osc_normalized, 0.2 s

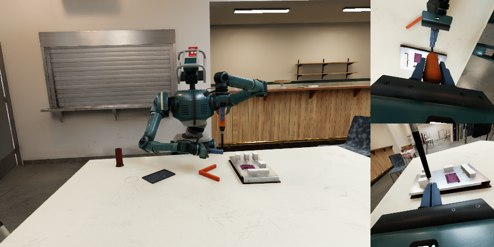R 448 105 98, -1 98 -17, 100 1 0, 2. L 447 112 286, 0 0 -100, -100 5 0, 34. Base. Camera 1565 -147 467, -98 6 -18, 6 100 -4

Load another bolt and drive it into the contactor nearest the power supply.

[0.000, 0.000, 0.000, 0.000, 0.000, 0.000, 1.00, 0.008, 0.000, -0.051, 0.000, 0.000, 0.000, 0.99, 0.000, 0.000, 0.000]
